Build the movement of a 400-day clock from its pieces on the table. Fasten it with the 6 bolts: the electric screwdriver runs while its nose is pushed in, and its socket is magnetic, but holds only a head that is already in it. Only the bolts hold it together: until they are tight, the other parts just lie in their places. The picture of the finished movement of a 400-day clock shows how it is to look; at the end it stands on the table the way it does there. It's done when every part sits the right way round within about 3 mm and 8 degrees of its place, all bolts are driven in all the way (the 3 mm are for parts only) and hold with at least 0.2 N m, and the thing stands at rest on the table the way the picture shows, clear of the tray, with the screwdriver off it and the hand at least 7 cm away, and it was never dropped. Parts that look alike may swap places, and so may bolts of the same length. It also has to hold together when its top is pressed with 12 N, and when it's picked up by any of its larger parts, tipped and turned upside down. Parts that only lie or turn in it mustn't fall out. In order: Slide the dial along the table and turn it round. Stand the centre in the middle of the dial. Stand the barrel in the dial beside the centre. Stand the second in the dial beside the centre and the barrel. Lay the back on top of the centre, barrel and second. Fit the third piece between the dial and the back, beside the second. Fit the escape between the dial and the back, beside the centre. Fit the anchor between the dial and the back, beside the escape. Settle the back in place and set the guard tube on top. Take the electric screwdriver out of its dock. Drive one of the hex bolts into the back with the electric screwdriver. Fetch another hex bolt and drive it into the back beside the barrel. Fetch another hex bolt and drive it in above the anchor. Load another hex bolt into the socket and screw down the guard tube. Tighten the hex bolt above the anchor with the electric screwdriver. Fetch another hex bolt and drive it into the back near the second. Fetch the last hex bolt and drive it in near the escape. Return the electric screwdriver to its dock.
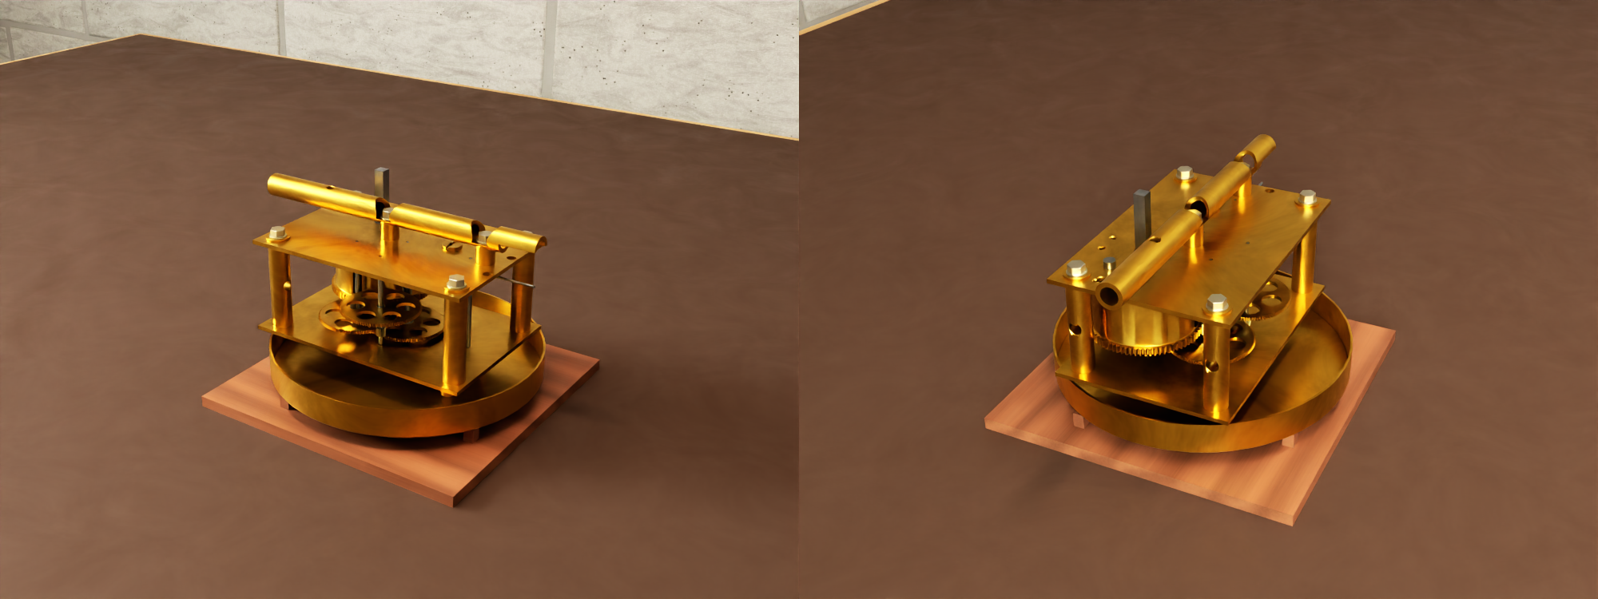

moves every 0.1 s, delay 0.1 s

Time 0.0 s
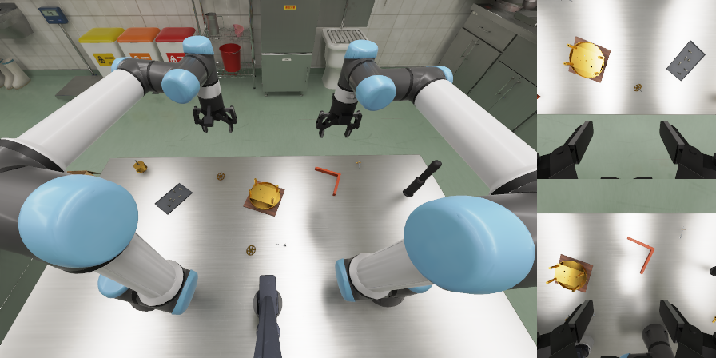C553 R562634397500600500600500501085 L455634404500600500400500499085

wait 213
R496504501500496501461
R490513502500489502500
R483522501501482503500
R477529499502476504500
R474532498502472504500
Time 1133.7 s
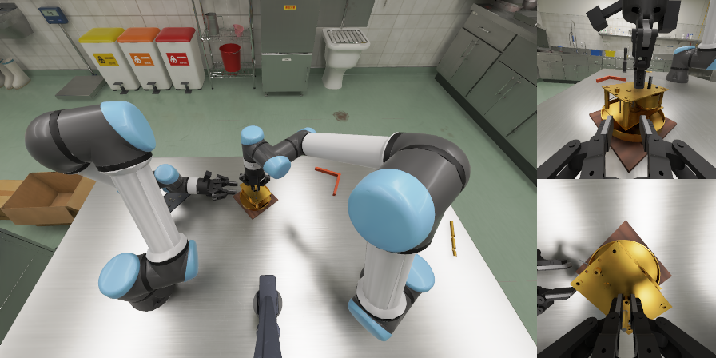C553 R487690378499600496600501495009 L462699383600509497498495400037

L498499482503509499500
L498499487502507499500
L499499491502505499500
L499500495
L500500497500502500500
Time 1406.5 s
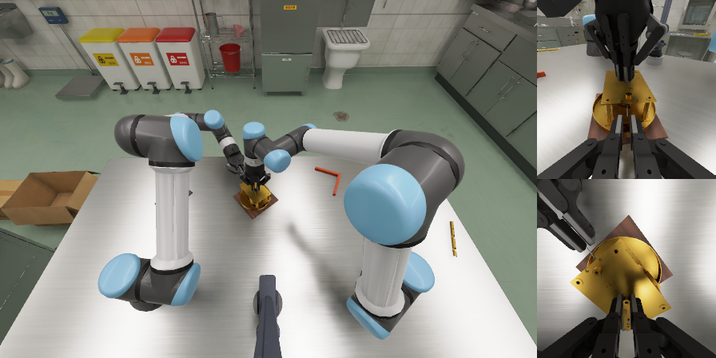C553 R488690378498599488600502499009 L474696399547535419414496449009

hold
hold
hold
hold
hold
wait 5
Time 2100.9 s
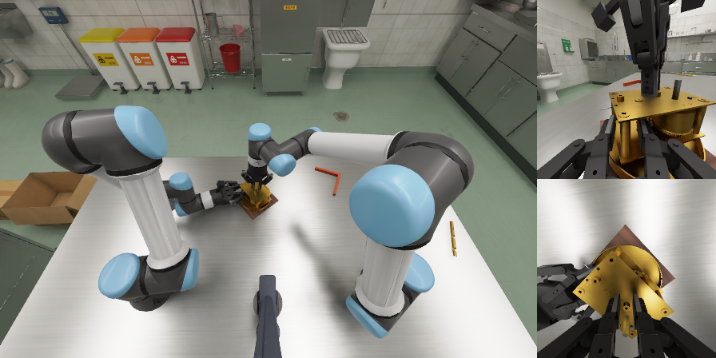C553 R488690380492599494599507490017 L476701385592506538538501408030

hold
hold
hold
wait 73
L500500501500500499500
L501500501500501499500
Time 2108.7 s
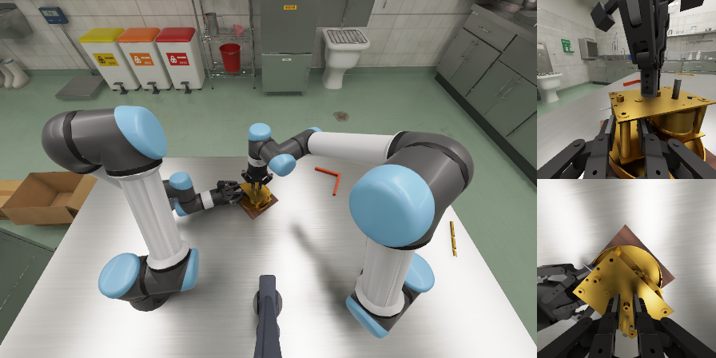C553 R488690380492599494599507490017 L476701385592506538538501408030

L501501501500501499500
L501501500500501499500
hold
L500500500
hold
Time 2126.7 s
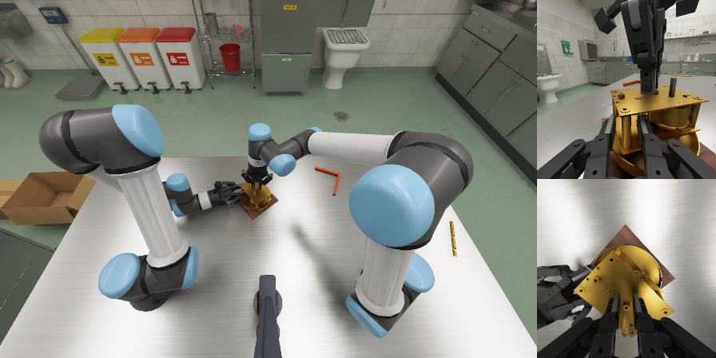C553 R488690380492599494599507490017 L473701384592505538538500407030

L487499492500496500500
L488499492500496500500
L488500492500495500500
L489499492500495500500
L489498491500495499500
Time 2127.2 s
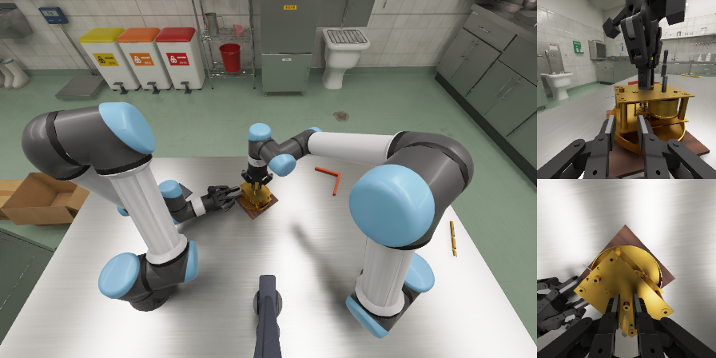C553 R488690380492599494599507490017 L467701380589505546546500411030

L490496491500495499500
L491494491500494499500
L492493492501494499500
L493495492501495500500
L495497495
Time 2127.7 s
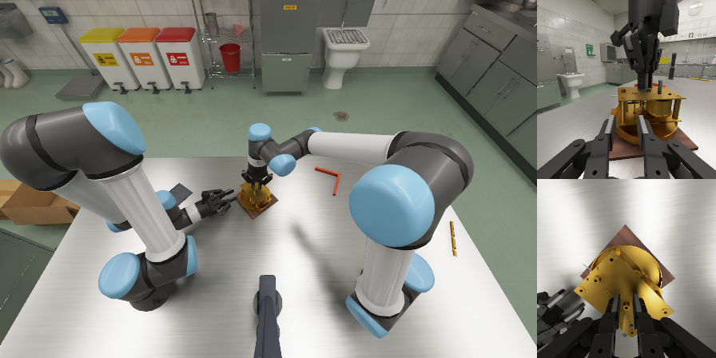C553 R488690380492599494599507490017 L461698375584503555555500416030

hold
hold
hold
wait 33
L500499502500502499500
L501496508501509498500
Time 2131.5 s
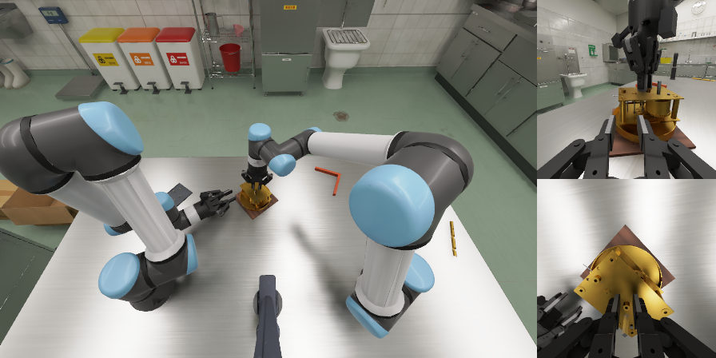C553 R488690380492599494599507490017 L461698374583503555555500417030

L500495515502517497500
L498497518501524498500
L494501516500525501500
L493503511500520503500
L495503506499511502500
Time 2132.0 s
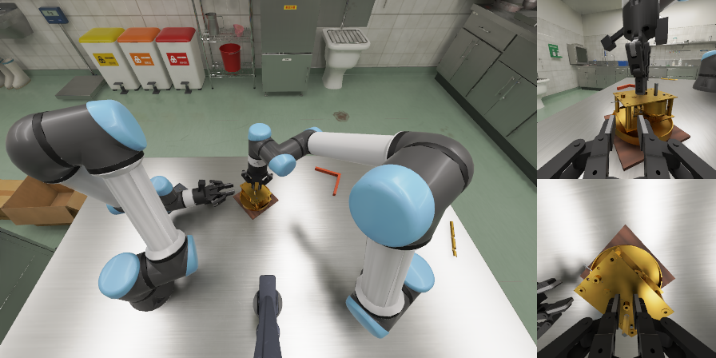C553 R488690380492599494599507490017 L459697382597502523523500403030

hold
hold
hold
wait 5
L500500501500501500500
L501500503500507500500
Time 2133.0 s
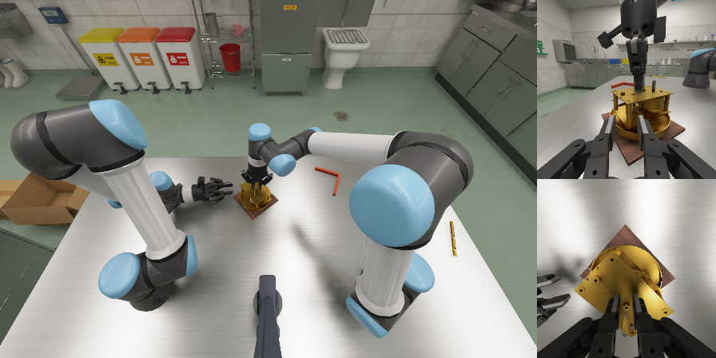C553 R488690380492599494599507490017 L459697383598503518518500402030

L503500505500514500500
L504500507501517500500
R500501500 L504501508501518500500
L503501508500519500500
L503501509500518500500
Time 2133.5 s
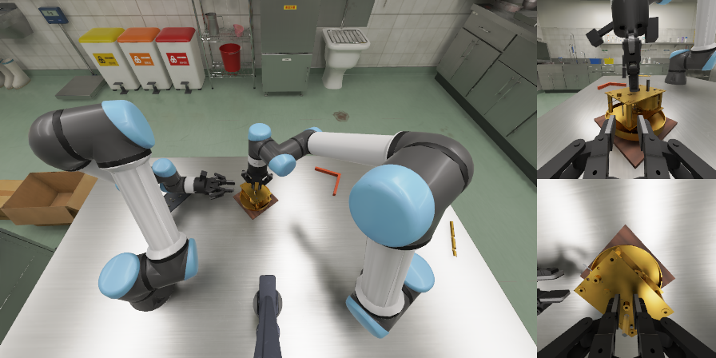C553 R488690380492599494599507490017 L460697386600503494494501400030

L505502509500518500500
L506503510500518499500
L505502512500518499500
L505501513500518500500
L507501513500518500500
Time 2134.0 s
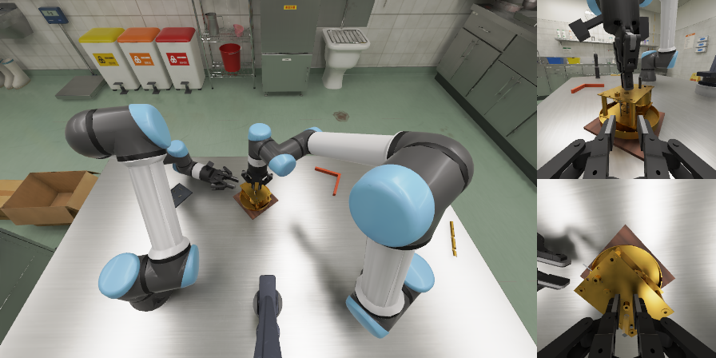C553 R488690380492599494599507490017 L463698391592503461461500408030

L509502512499518499500
L510502510499517499500
L511502509500517499500
L511502507500517499500
L510502506500515500500
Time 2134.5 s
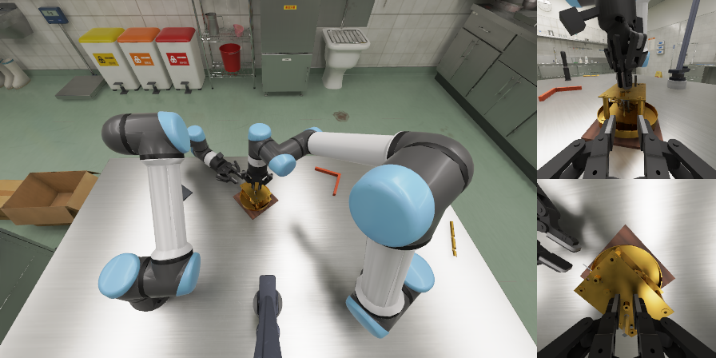C553 R488690380492599494599507490017 L467699397577504436436500423030

L507501504500509500500
hold
hold
hold
hold
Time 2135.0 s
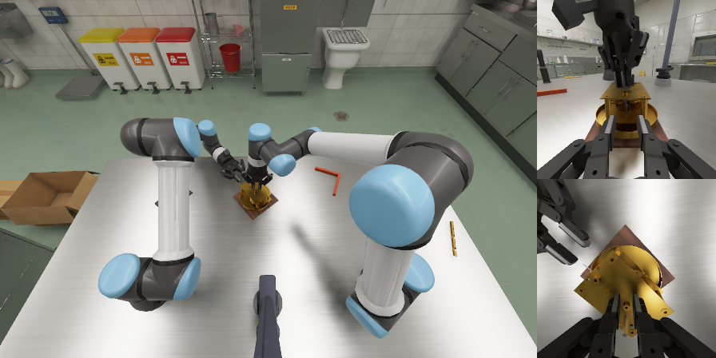C553 R488690380492599494599507490017 L470699399564504423423501436030

hold
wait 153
R500498500
R500495499500500499503
R500493497502500497500
R499493495504501495500
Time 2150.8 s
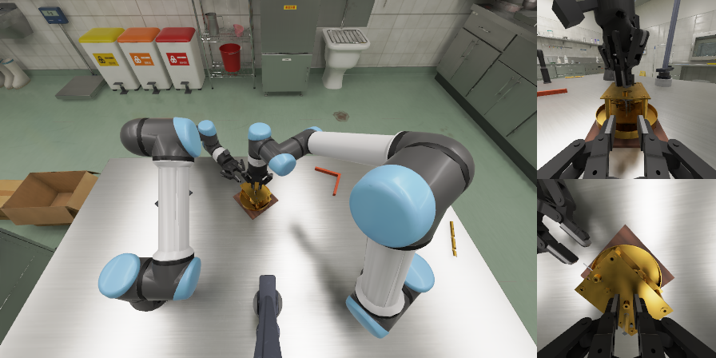C553 R488689380493600494599507490020 L470699399564504423423501436030

R499494494505501495500
R499496495504501496500
R499498497502501497500
hold
R500500500
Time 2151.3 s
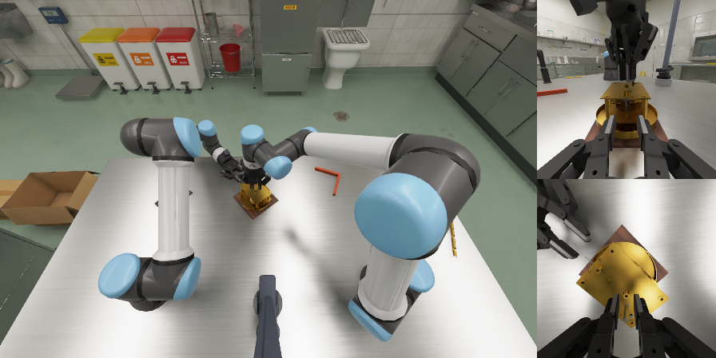C553 R488687377500600500599500489020 L470699399564504423423501436030

hold
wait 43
R500502500
R500505500
R500506501
R500506501
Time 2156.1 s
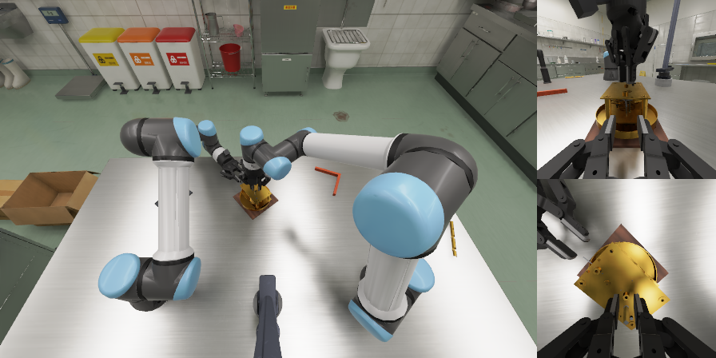C553 R488688377501600500599499489020 L470699399564504423423501436030

R500505501
R500504500499500500500
R500502500
hold
hold
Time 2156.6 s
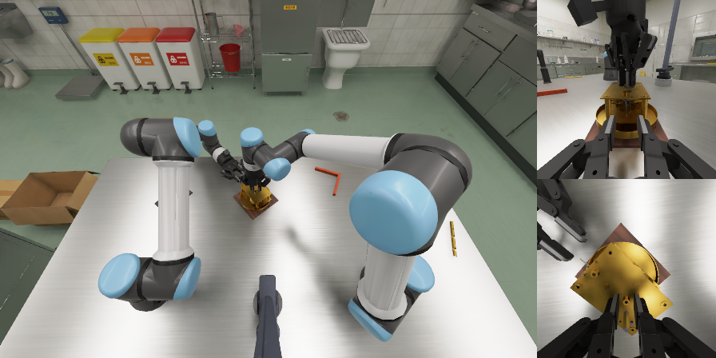C553 R488690377501600499599499489020 L470699399564504423423501436030

hold
hold
hold
hold
hold
R500500500500500500480
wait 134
R500501500500499500500
R500501499500498500500
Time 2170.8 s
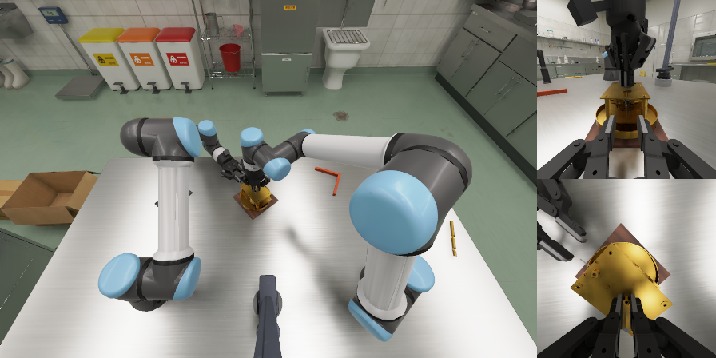C553 R488690377501600499599499489008 L470699399564504423423501436030

hold
hold
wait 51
R500501500500499500500
hold
hold
